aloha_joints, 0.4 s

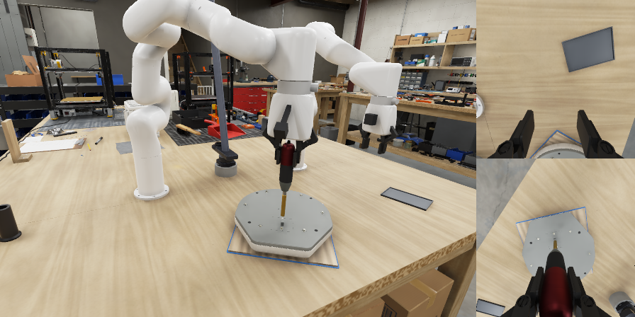R joints 54 10 -22 102 4 69 80, 494 -45 250, 0 -1 -100, -76 -65 1, 33. L joints 156 23 -172 146 4 57 72, 391 419 191, 0 1 -100, 100 0 0, 60. Camera 979 -419 456, -84 41 -34, 43 90 2
[2.727, 0.399, -2.994, 2.540, 0.064, 0.993, 1.261, 0.68, 0.943, 0.167, -0.391, 1.785, 0.063, 1.207, 1.392, 0.37]

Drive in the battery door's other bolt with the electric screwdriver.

[2.727, 0.398, -2.994, 2.539, 0.064, 0.994, 1.261, 0.68, 0.963, 0.181, -0.444, 1.760, 0.073, 1.216, 1.356, 0.00]
